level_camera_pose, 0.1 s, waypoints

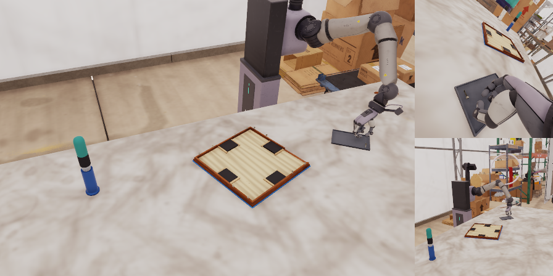R 623 890 1153, 12 97 -22, -99 9 -14, 5, tips 14 27 90, 15 52 91, 5 37 62, -8 34 55. Base. Camera 914, 0 61 79, 100 0 0
R656723538512597478401509486005t500500500i500500500m500500500r500500500 B500500500

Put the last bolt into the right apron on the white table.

R656728532510597477401509495005 B501500500
